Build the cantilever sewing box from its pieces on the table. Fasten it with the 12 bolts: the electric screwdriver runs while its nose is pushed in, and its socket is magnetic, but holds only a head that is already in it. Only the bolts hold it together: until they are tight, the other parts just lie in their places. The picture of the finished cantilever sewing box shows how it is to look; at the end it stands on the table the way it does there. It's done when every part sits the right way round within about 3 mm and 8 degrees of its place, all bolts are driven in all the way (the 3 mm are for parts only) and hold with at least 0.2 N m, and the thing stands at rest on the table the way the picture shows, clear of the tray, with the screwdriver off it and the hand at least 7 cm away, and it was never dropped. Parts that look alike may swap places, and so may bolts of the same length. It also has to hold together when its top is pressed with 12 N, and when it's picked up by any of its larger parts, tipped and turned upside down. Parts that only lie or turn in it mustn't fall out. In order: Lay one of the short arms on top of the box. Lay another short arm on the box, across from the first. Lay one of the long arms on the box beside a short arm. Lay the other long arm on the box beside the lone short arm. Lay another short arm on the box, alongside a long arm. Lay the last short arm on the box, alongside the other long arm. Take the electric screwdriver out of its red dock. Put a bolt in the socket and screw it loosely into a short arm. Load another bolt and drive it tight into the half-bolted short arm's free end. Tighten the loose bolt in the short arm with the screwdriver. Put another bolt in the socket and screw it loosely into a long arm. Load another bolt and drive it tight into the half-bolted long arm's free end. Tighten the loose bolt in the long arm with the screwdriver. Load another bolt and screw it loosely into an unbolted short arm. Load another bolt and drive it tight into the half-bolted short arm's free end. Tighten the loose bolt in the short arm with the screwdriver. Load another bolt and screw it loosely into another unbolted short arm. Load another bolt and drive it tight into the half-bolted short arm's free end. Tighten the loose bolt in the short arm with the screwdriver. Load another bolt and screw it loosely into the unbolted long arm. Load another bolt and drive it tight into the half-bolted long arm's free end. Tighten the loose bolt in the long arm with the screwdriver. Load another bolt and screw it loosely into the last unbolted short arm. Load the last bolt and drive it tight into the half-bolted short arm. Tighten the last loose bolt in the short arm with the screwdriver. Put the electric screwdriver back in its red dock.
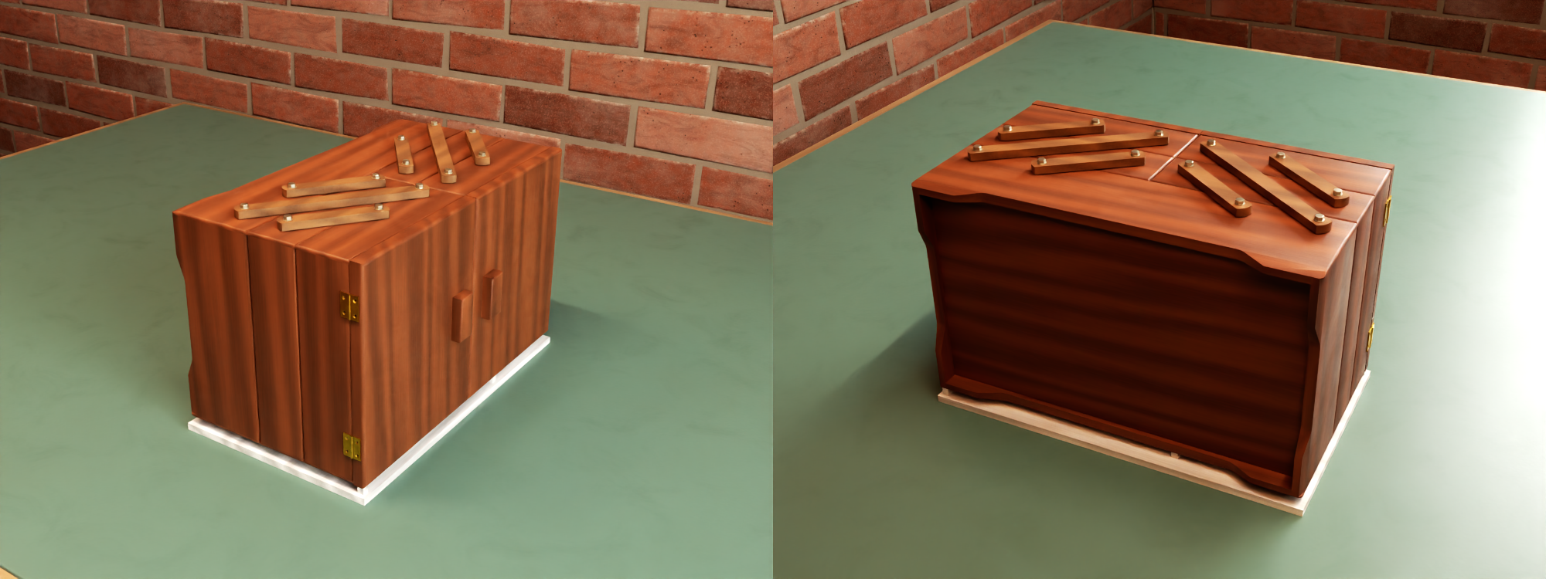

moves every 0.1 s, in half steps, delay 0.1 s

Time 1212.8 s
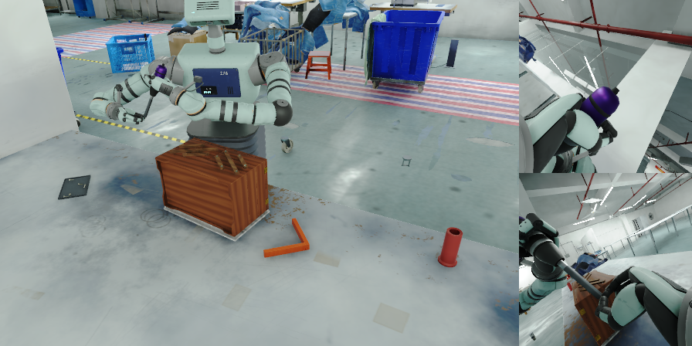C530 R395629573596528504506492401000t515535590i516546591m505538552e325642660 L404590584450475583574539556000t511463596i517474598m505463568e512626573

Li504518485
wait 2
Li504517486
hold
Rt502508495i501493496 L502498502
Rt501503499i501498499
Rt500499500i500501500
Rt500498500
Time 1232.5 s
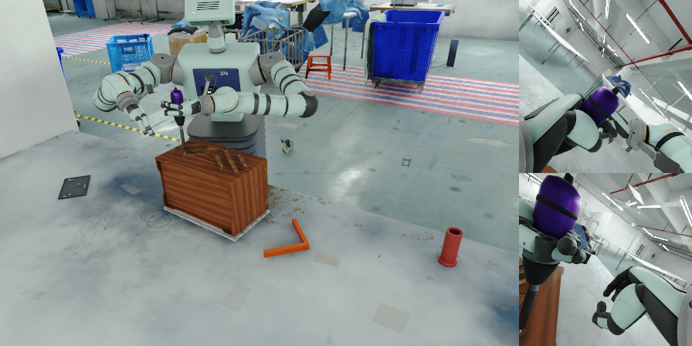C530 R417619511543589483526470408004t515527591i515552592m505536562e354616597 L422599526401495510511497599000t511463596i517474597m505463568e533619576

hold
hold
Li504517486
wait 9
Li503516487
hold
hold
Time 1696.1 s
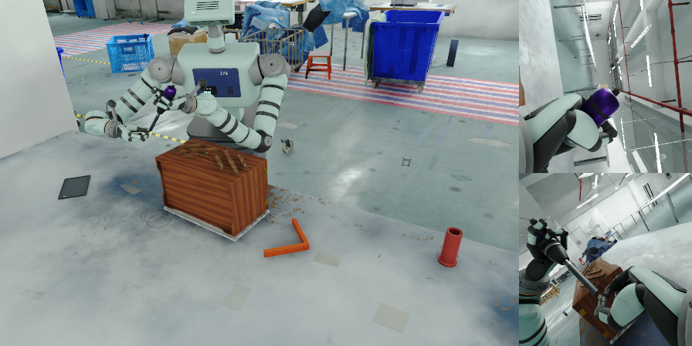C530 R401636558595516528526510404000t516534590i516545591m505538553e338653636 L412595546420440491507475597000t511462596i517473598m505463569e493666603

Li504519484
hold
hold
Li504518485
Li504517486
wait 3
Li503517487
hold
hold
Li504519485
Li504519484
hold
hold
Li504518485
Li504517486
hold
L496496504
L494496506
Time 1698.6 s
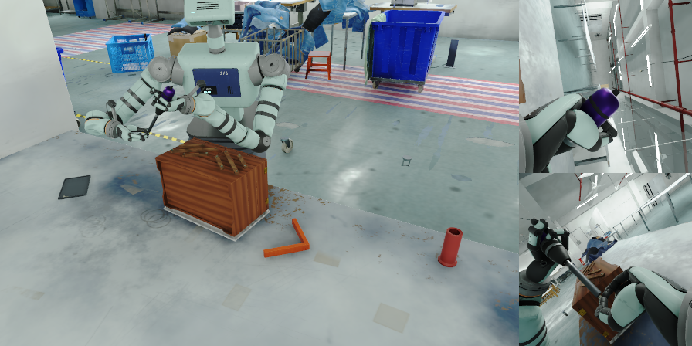C530 R401636558595516528526511404000t515534590i516545591m505538553e338653636 L411596547420441491507475597000t511462596i517473598m505463569e492666604

hold
L500496506
Ri502491495 L499494510i504518485
L497492510i504517486
Ri502491494 L496492508
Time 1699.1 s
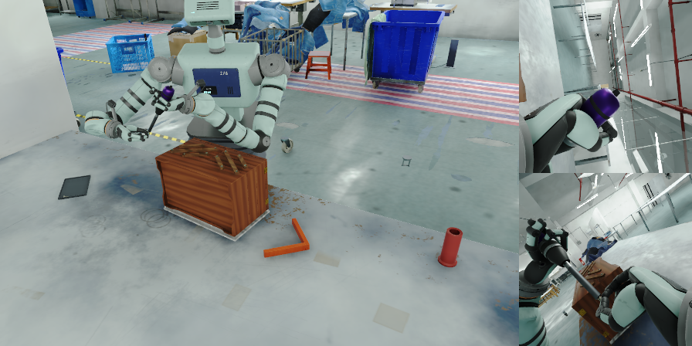C530 R401636558595516528526510404000t514537587i516544591m505538553e338653636 L410596548420441491507475597000t511462597i517474597m505463569e491666604

Rt502508497i502490494
Rt503509496
Li503517487
Rt502510495i502491494
Ri502490494
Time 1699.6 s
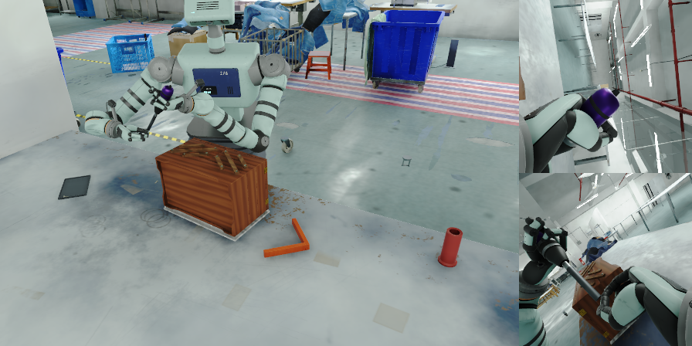C530 R401636558595516528526510404000t514537589i516542591m505538553e338653636 L410595548420440491507475597000t511462596i517473598m505463569e491667605

Li504519485
Rt502510494 Li504519484
hold
Rt502509495i502491494
Ri502492495m500500501 Li504518485
Rt502508496 Li504517486
hold
Rt502507496i502493495m500500501
Rt502506497i502493496m500500501
Rt502502498i501497497m500499502 Li503517487
Rt501495500i500504499m500498504
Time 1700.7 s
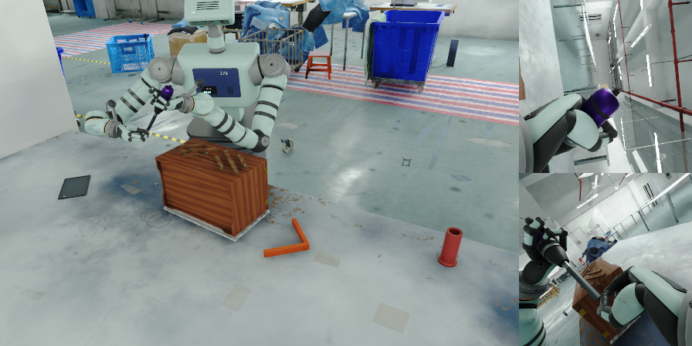C530 R401636558595516528526510404000t514538590i516542591m505537554e338653636 L410595548420440491507475597000t511462596i517474597m505463569e491667605

Rt501490501i499509500m500499506
Rt500489502i498510501m500500504 Li504519485
Rt500492501m500500503 Li504519484
Rm500500502
Ri500501500m500500502
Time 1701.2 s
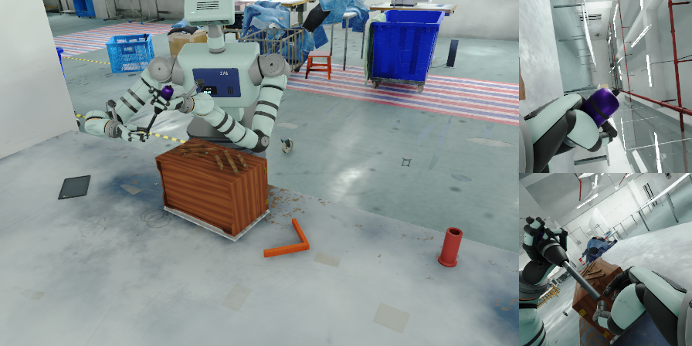C530 R401636558595516528526510404004t514527590i515552592m505536561e338653636 L410595548420440491507475597000t511462597i517474597m505463569e491667605

R502496502 Li504518485
R496494500m500501501 L504492502i504517486
R490494497498500502500m500501501 L506486502500500498500
R485492491494502506500 L510480499500500496500
R485488483491502511500 L514474497498498492500
R494486472487504517500 L516470495495496486500i503517487
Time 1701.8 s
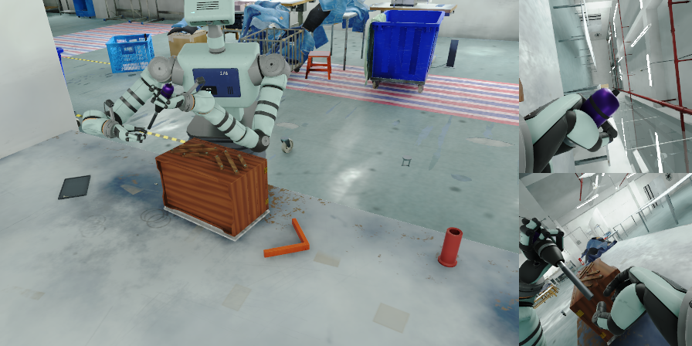C530 R398635556594520526525509404005t514527590i515552592m505537562e338651634 L411593548419442490506475597000t511462597i517474597m505463569e492664601

R510486465481506523500 L518472491493496478500
R526486463477506527500 L517476487493496474500
R538488462477506527500 L517482485492494472500i504519485e539458452
R542488466477508527500 L515488485492494472500i504519484
R544488468477508527500 L513494487492494470500
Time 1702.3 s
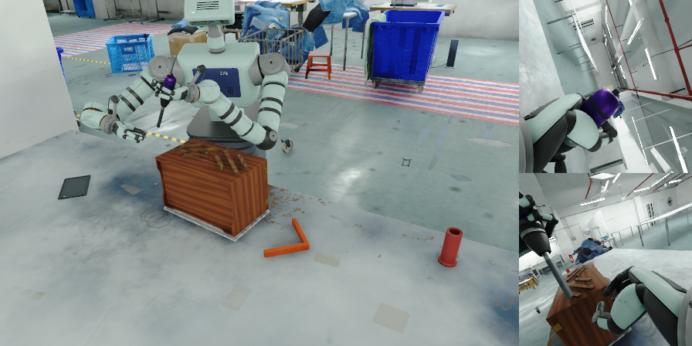C530 R403634545588544516520496402005t514527590i515552592m505537562e340646624 L414588544409460490497481598000t511462596i517473598m505463569e501655589

R544490468477508527500 L513500487490492470500e527472473
R542492470477508527500 L515504485490492470500i504518485e519482483
R543494472479506525500 L513508485492494472500i504517486
R543494474479506523500 L511512485493496474500
R535494482483506519500 L509518489495496478500
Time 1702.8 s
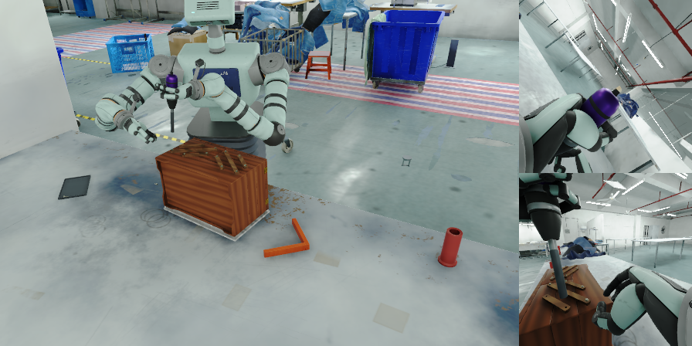C530 R413633535575567500518480404005t514527590i515552592m505537562e346643615 L417591539402485486487491599000t511462597i517474597m505463569e508649584

R524494491491504513500 L506520496497496484500
L500516500i503517487
R502496502498500502500 L498508502
L500500504500500498500
Li504519485
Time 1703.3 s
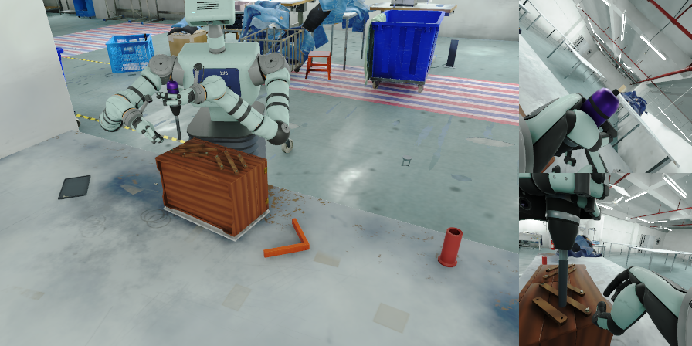C530 R417633533569572494517475405005t514527590i515552592m505537562e348642613 L417596538401493484485495599000t511462596i517473598m505463569e509649584

L502496502i504519484
hold
hold
Li504518485
Li504517486
hold
hold
hold
Li503517487
hold
hold
Li504519485
Li504519484
hold
hold
Li504518485
Li504517486
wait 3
Li503517487
hold
hold
Li504519485
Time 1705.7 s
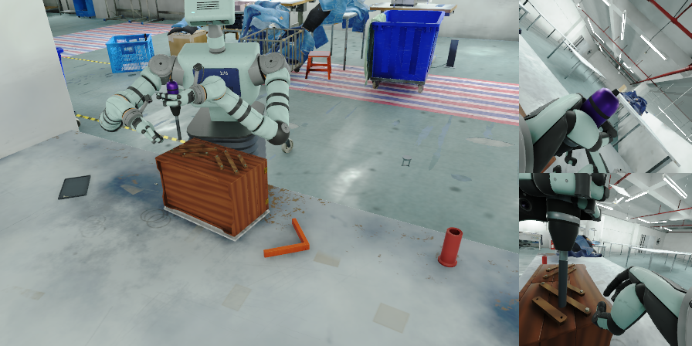C530 R417633533569572494517475405005t514527590i515552592m505537562e348642613 L418596538401494484485495599000t511462596i517473598m505463569e509649584

Li504519484
hold
hold
Li504518485
Li504517486
hold
hold
hold
Li503517487
hold
hold
Li504519485
Li504519484
hold
hold
Li504518485
Li504517486
hold
hold
hold
Li503517487
hold
hold
Li504519485
Li504519484
hold
hold
Li504518485
Li504517486
hold
hold
hold
Li503517487
hold
hold
Li504519485
Li504519484
hold
hold
Li504518485
Li504517486
hold
hold
hold
Li503517487
hold
hold
Li504519485
Li504519484
hold
hold
Li504518485
Li504517486
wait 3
Li503517487
hold
hold
Li504519485
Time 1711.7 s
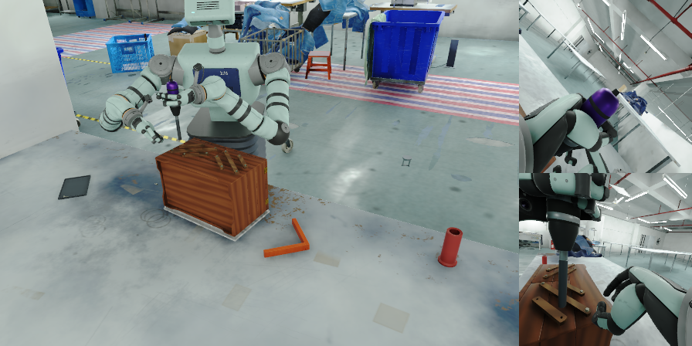C530 R417633533569572494517475405005t514527590i515552592m505537562e348642613 L418596538401494484485495599000t511462597i517474597m505463569e509649584

Li504519484
hold
hold
Li504518485
Li504517486
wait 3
R500500504i500499500 Li503517487
R495506512502506502500t500503499i500497499m500500499
R489516523504512504500t501506497i501494497m500500497
R480532537508520506500t500501500i500499500m500500501e482520533 Li504519485
R471546550511528509500t500499501i500502501m500500501 Li504519484
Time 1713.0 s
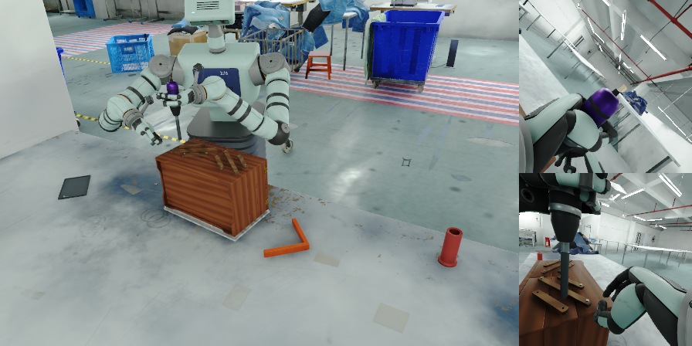C530 R414638537566574490509479403000t515530589i516548590m505537560e345645618 L418596538401494484485495599000t511462596i517473598m505463569e509649584

R467554554513530511500
R467560554515532511500t500498501
R467562554515532513500 Li504518485
R467560554515532513500e491526547 Li504517486
R467562552515534511500
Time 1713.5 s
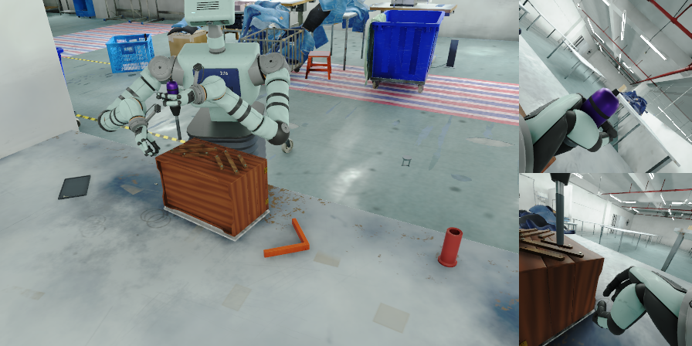C530 R404655551553583482480491402004t515528590i515552592m505537562e339651633 L417596538401494484485495599000t511462597i517474597m505463569e509649584

R469564550515534513500
R471564550515534513500
R473564548515534513500 Li503517487
R472566544515532513500
R476564537513530511500
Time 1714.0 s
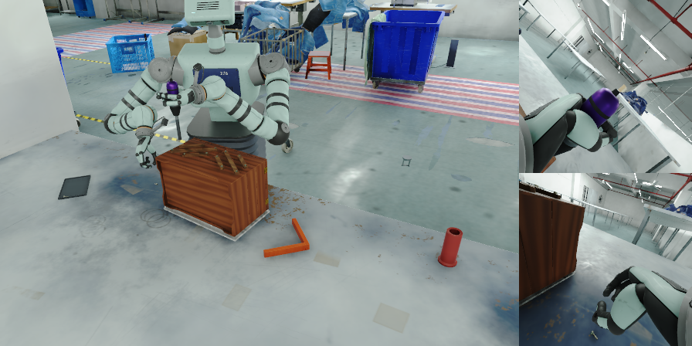C530 R395674564537590478451500413004t515527590i515552592m505537562e340659644 L417596538401494484485495599000t511462596i517473598m505463569e509649584

R482560529513528511500 Li504519485
R489552523511522509500 Li504519484
R497534514506512506500
R500518506502506502500
R502508504 Li504518485
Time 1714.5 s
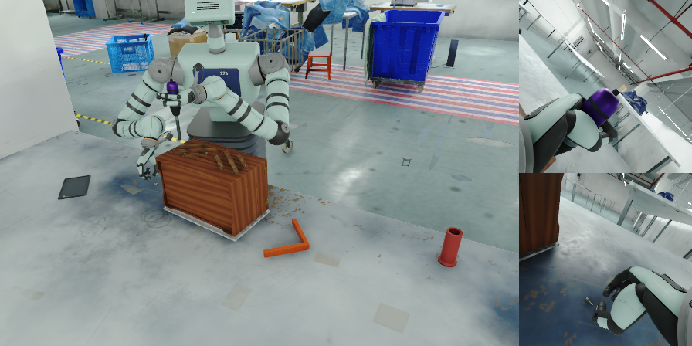C530 R391687569528594479437502423004t515527590i515552592m505537562e344665649 L418596538401494484485495599000t511462597i517474597m505463569e509649584

Li504517486
hold
hold
hold
Li503517487
hold
hold
Li504519485
Li504519484
hold
hold
Li504518485
Li504517486
hold
hold
hold
Li503517487
hold
hold
Li504519485
Li504519484
hold
hold
Li504518485
Li504517486
hold
hold
hold
Li503517487
hold
hold
Li504519485
Li504519484
hold
hold
Li504518485
Li504517486
hold
hold
hold
Li503517487
hold
hold
Li504519485
Li504519484
hold
hold
Li504518485
Li504517486
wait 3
Li503517487
hold
hold
Li504519485
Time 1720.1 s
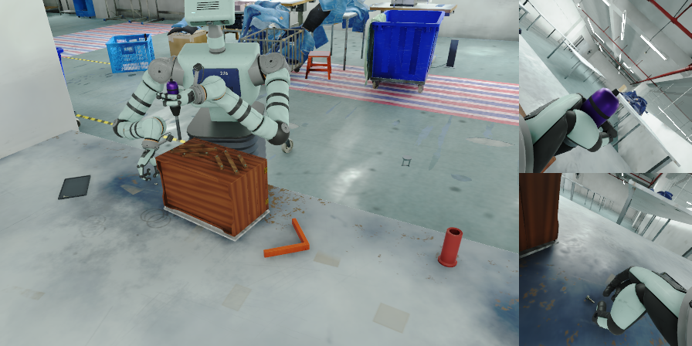C530 R391687569528594479437502423004t515527590i515552592m505537562e345665649 L417596538401494484485495599000t511462596i517474597m505463569e509649584

Li504519484
hold
hold
Li504518485
Li504517486
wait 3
Li503517487
hold
R504498498
R512502491500502502500 Li504519485
R515508489 Li504519484
R515514489500504500500
R514514491
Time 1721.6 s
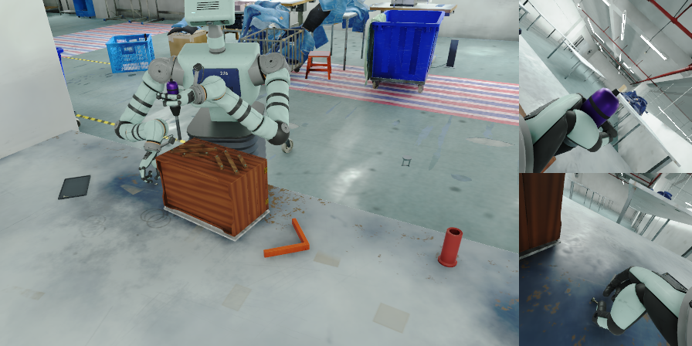C530 R394690566527594479435502424004t515527590i515552592m505537562e348667647 L418596538401494484485495599000t511462597i517473597m505463569e509649584

R506510496 Li504518485
R500508500500500500500 Li504517486
R500508502
R500506504e496494498
hold
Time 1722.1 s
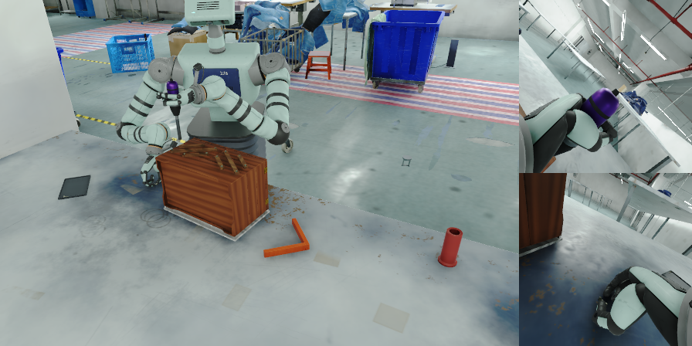C530 R394692566527594479435502424004t515528590i515552591m505537562e348667646 L418596538401494484485495599000t511462597i517474597m505463569e509649584

Rt499501500 Li503517487
Rt500504499i500496499m500500499
R502504502t500508497i501493497m500500497
Rt500509497i501492497 Li504519485
Rm500500497 Li504519484
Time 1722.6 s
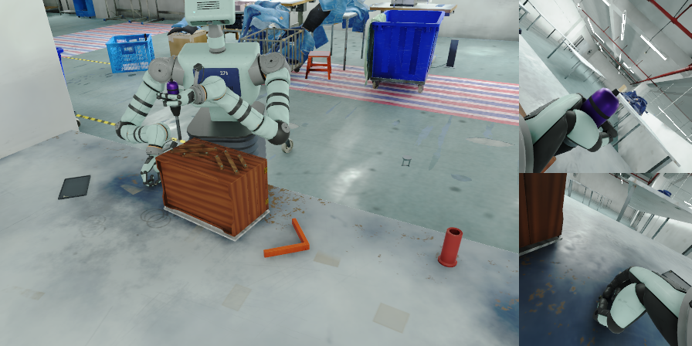C530 R394693566527594479435502424000t516534587i516546589m505537560e348667646 L418596538401494484485495599000t511462596i517473598m505463569e509649584

Ri500496499m500500497
Rt500505499
Ri501495498m500500497 Li504518485
Rt500505498 Li504517486
Rt500506498i501494498m500500498
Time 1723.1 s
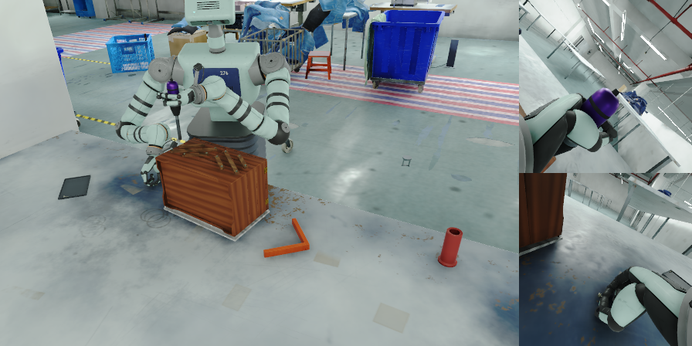C530 R394692566527594479435502424000t516535588i516546589m506537556e348667646 L418596538401494484485495599000t511462597i517474597m505463569e509649584

Rm500500498
Rm500500498
Rm500501498 Li503517487
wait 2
Rt501508496i502492496 Li504519485
R502498502t501509495i502492495 Li504519484
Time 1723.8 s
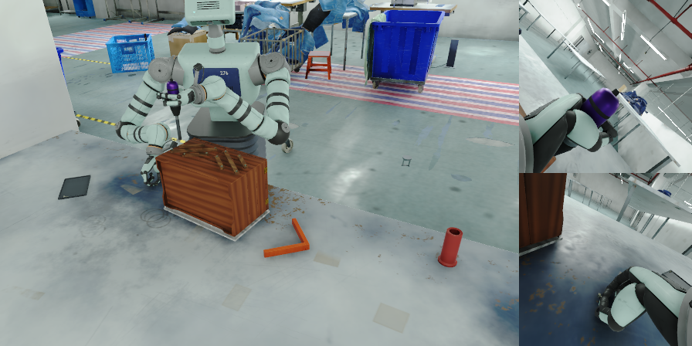C530 R394692566527594479435502424000t516535589i516546590m506538553e348667646 L418596538401494484485495599000t511462596i517473598m505463569e509649584

R502492502t501510495i501491495
R502488504
R502486504 Li504518485
R502486502 Li504517486
R502488502i501490494
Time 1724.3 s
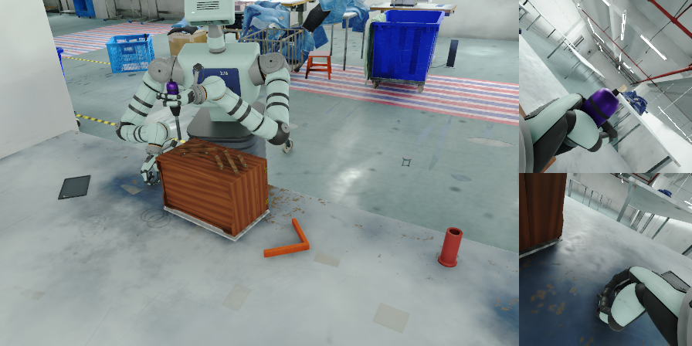C530 R395691566527594479435502424000t515535589i517546591m506538553e348667646 L418596538401494484485495599000t511462597i517474597m505463569e509649584

R500492502
hold
Li503517487
hold
hold
Li504519485
